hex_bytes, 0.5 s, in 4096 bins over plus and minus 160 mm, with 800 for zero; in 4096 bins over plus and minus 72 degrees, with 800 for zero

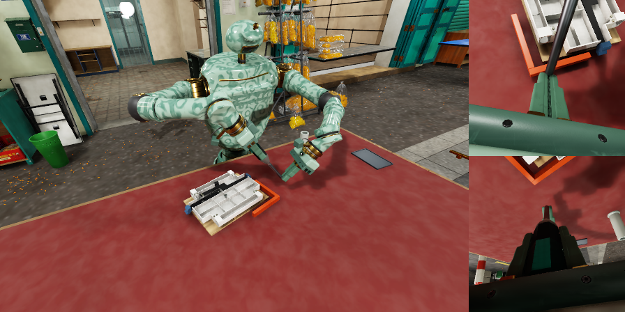R 67 387 595, 57 81 10, -23 5 97, 33. L 165 509 612, -65 76 -11, -16 0 99, 1. Base. Camera 598, -3 55 83, 100 5 0

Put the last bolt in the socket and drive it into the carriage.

800800800800800800FFF7F47FE806800800800DA1800800800
